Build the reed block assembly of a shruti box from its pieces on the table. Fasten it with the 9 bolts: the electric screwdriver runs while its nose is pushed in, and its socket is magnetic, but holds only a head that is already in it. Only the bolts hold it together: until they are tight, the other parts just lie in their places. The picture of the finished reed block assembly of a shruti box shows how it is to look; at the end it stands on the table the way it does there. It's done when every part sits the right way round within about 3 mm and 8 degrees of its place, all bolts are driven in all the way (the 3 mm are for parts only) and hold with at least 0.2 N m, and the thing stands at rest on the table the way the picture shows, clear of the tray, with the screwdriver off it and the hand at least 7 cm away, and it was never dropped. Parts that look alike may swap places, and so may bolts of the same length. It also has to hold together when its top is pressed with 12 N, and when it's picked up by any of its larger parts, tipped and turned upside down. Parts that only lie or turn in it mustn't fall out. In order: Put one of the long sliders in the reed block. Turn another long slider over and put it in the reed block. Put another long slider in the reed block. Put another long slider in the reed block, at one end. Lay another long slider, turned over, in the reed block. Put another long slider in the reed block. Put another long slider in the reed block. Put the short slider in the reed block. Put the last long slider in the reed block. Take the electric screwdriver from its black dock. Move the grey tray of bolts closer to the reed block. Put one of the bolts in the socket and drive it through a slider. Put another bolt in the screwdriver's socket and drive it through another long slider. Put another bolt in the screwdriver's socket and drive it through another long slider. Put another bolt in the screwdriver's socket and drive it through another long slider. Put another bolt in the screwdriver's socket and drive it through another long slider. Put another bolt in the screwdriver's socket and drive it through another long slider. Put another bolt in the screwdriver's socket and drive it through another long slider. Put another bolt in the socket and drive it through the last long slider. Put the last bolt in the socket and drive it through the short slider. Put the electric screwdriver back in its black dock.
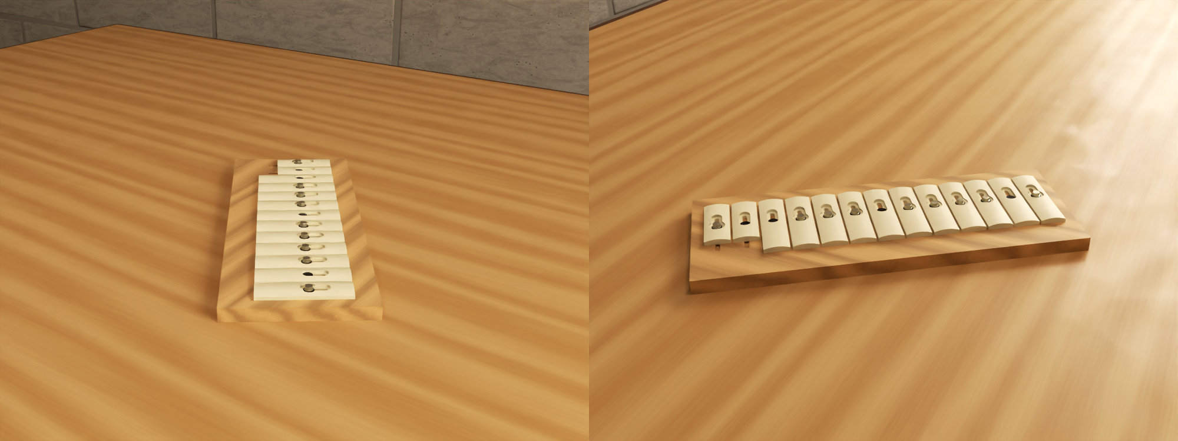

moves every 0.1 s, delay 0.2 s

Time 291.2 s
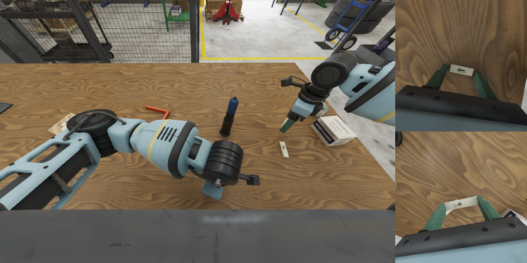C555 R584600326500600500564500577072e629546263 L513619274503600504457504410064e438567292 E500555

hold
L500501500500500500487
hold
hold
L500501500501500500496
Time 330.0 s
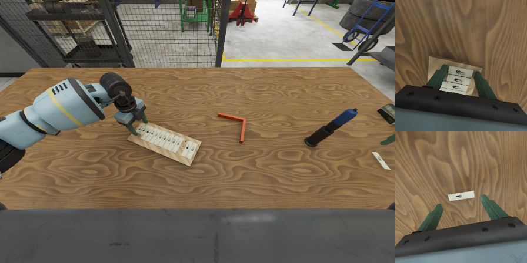C555 R678611298500600496492496400091e643543233 L435619335500600501539500592063e384561276 E500555

R500514499500502500494
R500511500
R500508501
hold
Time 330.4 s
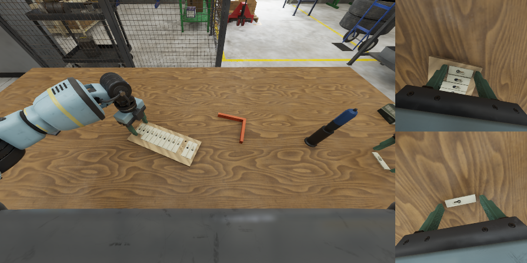C555 R678619297499600496486496401083e643545234 L434619335500600501539500592063e384561276 E500555

hold
R500500499500501500486
hold
R500500500500500500500
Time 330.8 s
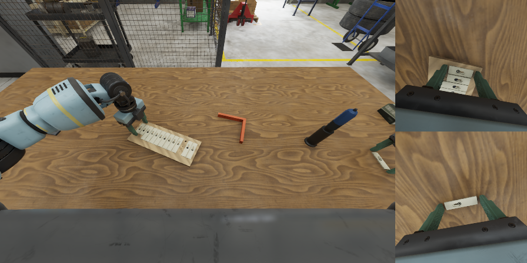C555 R678621298499600496486496401083e642546234 L434619335500600501539500592063e384561276 E500555

hold
R500500500500500500496
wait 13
R498493500 L500494499
R496481499 L500482497
R486477493 L500472493500500500500
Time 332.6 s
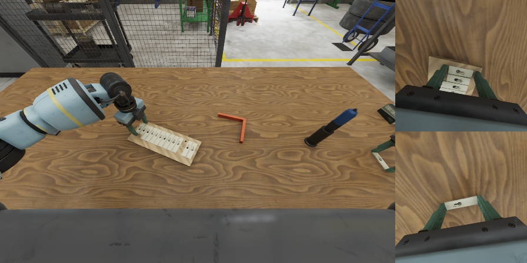C555 R678621297499600496486496401072e643545234 L434619335500600500539500592063e384561276 E500555

R471481485500501500500 L501469486
R460487481500502500500 L501472482
R454492480500502501500 L500478483
R452494480500502501500 L500486488
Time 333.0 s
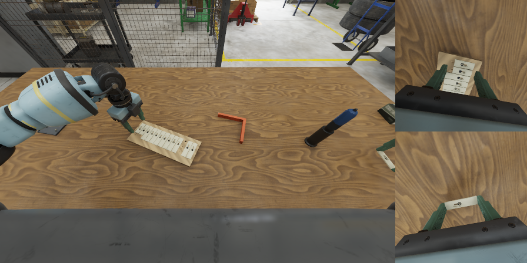C555 R671613294500600496485496401072e644542225 L435608332500600501539500592063e382557275 E500555

R453494480500502501500 L500494495
R453493481500502501500
R451492483
R450492485500502501500e499499487
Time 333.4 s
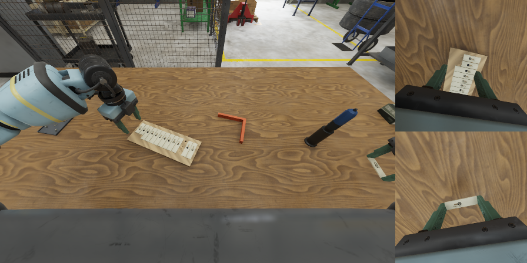C555 R648609284500600497482497402072e645536210 L435602326500600501539500592063e379555273 E500555

R450493487
R450494490500502501500
R450495493
R448497495499502500500
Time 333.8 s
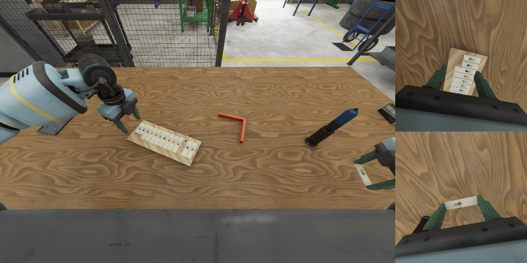C555 R629605279500600498480498402072e645535206 L435601326500600500539500592063e379555273 E500555

R447500497500502500500
R447501498500502501500
R446501500500502501500
R446501502500502500500
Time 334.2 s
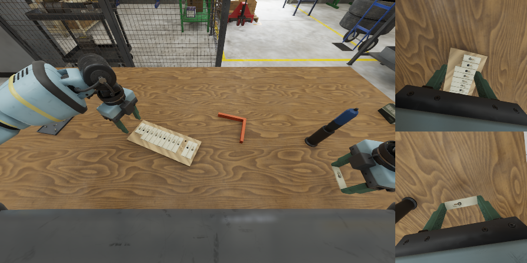C555 R606604276500600498477498403072e645537212 L435601326500600500539500592063e379555273 E500555

R448501504500502500500e493513549
R451501504
R452499504500502500500e484511552
R451499504500502500500
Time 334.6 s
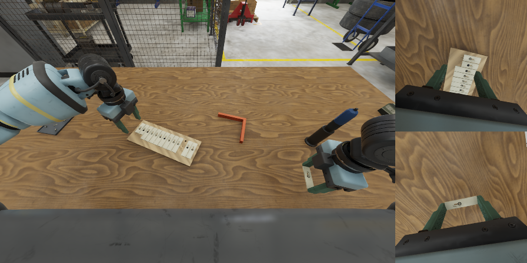C555 R583605277500600498474498404072e643543231 L435602326500600500539500592063e379555273 E500555

R448498504501502501500
R446500503500502501500e465513558
R447501505500502500500
R448502508
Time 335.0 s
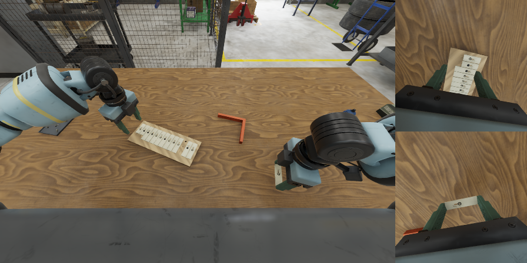C555 R560605279500600499471499404072e634550255 L435603327500600500539500592063e379556273 E500555

R447502511500502501500
R447503514500502500500
R449503516501502500500
R451503519e452502526
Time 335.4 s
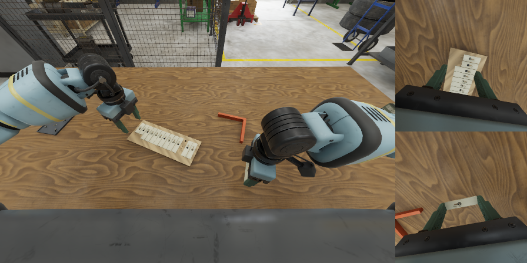C555 R537604282500600498468498405072e614554278 L435601326500600500539500592063e379555273 E500555

R454504522501502501500
R457504525
R456505526500502500500
R456505527501502500500
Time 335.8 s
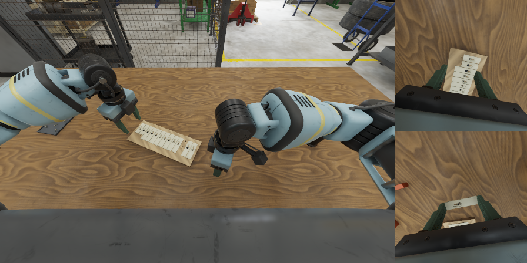C555 R515606290500600499465499406072e592556290 L435602326500600500539500592063e379555273 E500555

R456506529501502500500
R460506529501502501500
R463508529
R472511523501501501500e470499501
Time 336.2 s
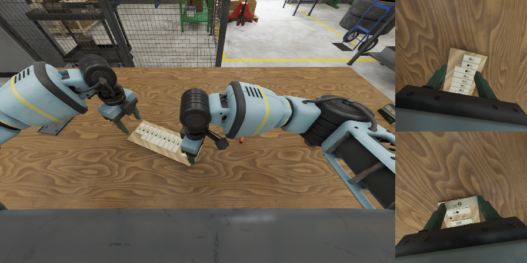C555 R495609302501600499463499407072e572558295 L435602326500600500539500592063e379555273 E500555

R485515512
R496514505
hold
hold
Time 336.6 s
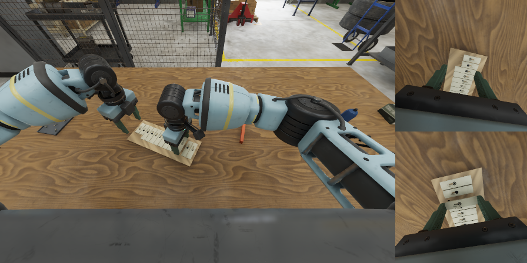C555 R483613311500600500461500408072e558558295 L435602326500600500539500592063e379555273 E500555

hold
hold
hold
hold
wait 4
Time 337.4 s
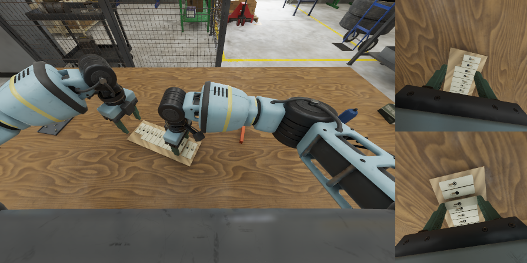C555 R483615311500600500461500408072e558559295 L435602326500600500539500592063e379555273 E500555

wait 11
R500502499
R501505499
R502506499
R502505499
R501504499
R500503500
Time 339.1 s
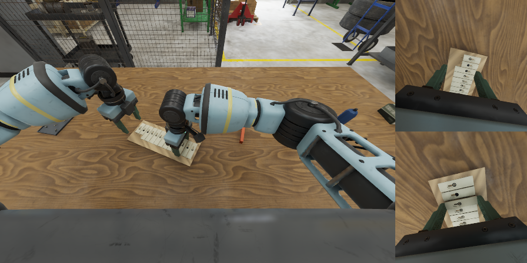C555 R483617311500600500461500408072e559560295 L435602326500600500539500592063e379555273 E500555

hold
hold
R499502501
R498501501
L500500500
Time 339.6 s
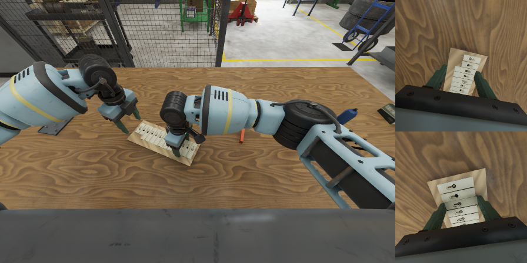C555 R483618311500600500461500408072e559561295 L435602326500600500539500592063e379555273 E500555

R500502500
R501501499
hold
R502501499
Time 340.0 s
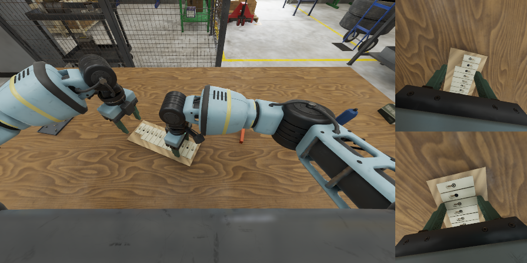C555 R483618311500600500461500408072e559561295 L435602326500600500539500592063e379555273 E500555

hold
hold
R500501500
R500501501
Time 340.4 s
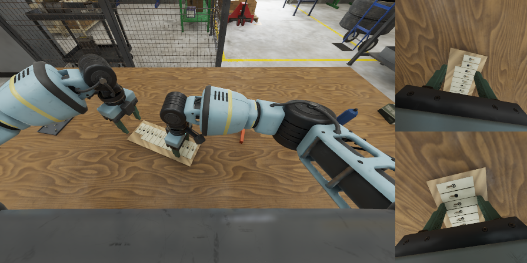C555 R483618311499600500461500408072e559561295 L435602326500600500539500592063e379555273 E500555

R500501502
hold
hold
R500501501
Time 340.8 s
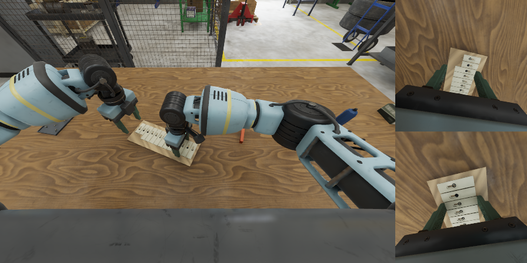C555 R483618311500600500461500408072e559561295 L435602326500600500539500592063e379555273 E500555

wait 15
R500501500500500500514
R500501500500500500510
hold
hold
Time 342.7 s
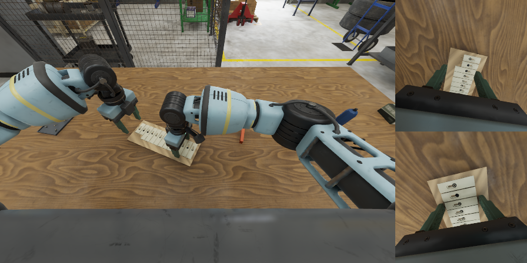C555 R483618311500600500461500408086e559561295 L435602326500600500539500592063e379555273 E500555

hold
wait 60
R502491500
R506478500500501500503
R517471501500504500500
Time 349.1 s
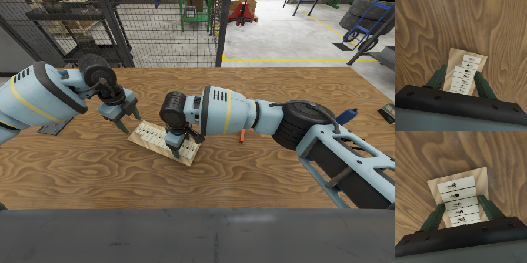C555 R483618311500600500461500408082e559561295 L435602326500600500539500592063e379555273 E500555

R530470502500508500493
R539471502500510500500e537484500
R541472502500510500491
R542473502500510500500
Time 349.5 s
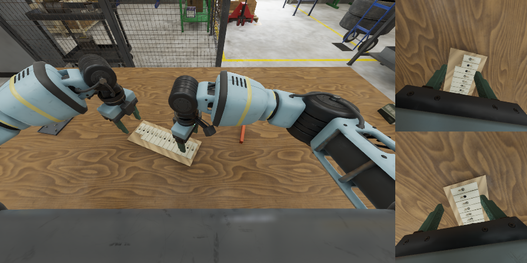C555 R493606312500600501453500411079e566556296 L435602326500600500539500592063e379555273 E500555

R542475501499510500500
R543474502499510499500
R545472504499510499496
R545473503500511500500e537484487
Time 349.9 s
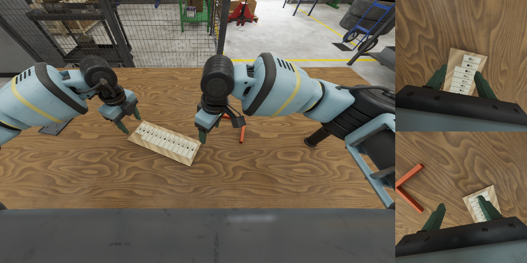C555 R512594313499600501440500420076e584551294 L435602326500600500539500592063e379555273 E500555

R543475502500511500500
R545476502500510499500e536478482
R546478501499510499496e536477479
R547480502499511500500
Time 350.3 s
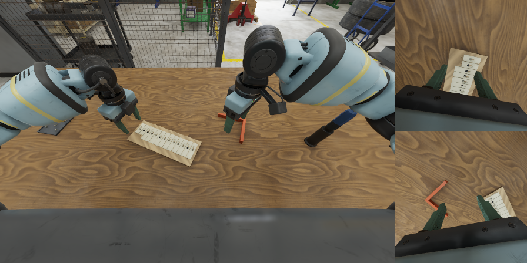C555 R534581314500600501427501432072e605542286 L435602326500600500539500592063e379555273 E500555

R546482503500511500500
R546485503500510500500
R548488502500510499496
R550489503500510499500e526494473
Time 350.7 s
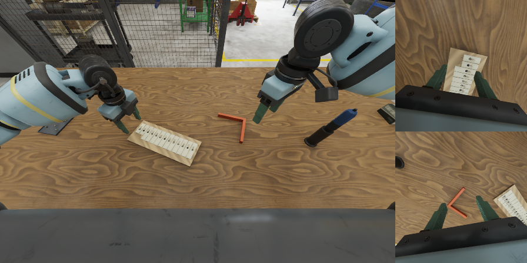C555 R552573315500600501418500443068e616538278 L435602326500600500539500592063e379555273 E500555

R550490505500511500500
R551493505500511500500
R551496504500510500496
R551498503499510499500
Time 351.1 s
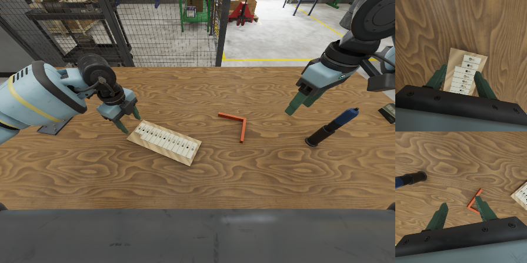C555 R577568316500600501409500459064e629535263 L435601326500600500539500592063e379555273 E500555

R549498502499510499500e513498477
R548498501500510500500
R548499501501510499496
R542501501500509499500
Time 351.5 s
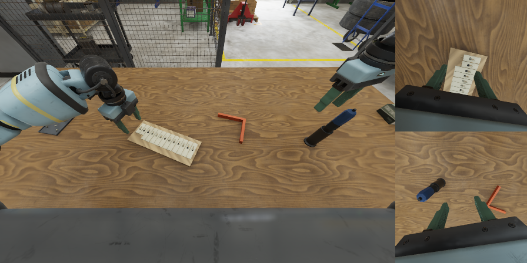C555 R597569318500600500404500472060e634538256 L435603327500600501539500592063e379556273 E500555

R534497503500507500500
R520498502500504500500
R507499501
hold
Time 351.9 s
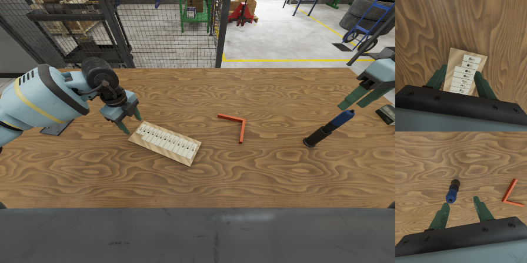C555 R615569318500600500401500484056e638538249 L435604327500600500539500592063e379556273 E500555

hold
hold
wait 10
R505505500500505500500
R512511501500511500503
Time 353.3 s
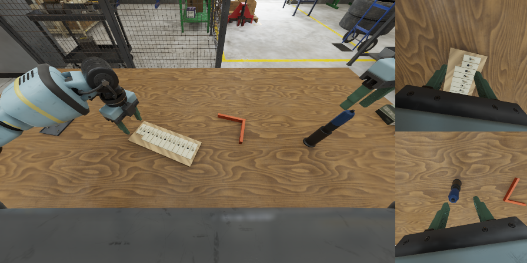C555 R615569319500600500401500484056e638537249 L435604327500600500539500592063e379556273 E500555

R514518501500511500500
R511523501500508500491
R507527500500504500500
R504530500500501500488
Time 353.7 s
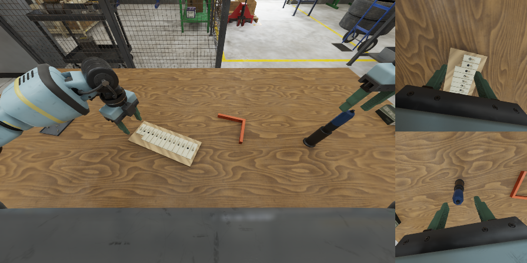C555 R619575319500600500400500498059e639539247 L435604327500600500539500592063e379556273 E500555

R501529500
R499525500
R499520500
R500516501
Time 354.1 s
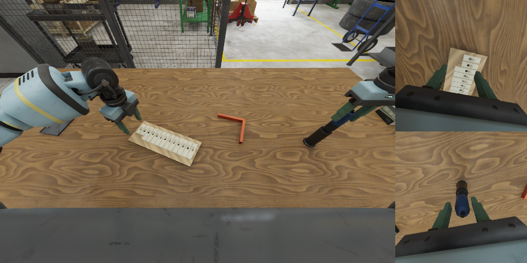C555 R621586319500600500400500500046e639542245 L435604327500600500539500592063e379556273 E500555

R500509501
R500503501
hold
R500500500500500500460
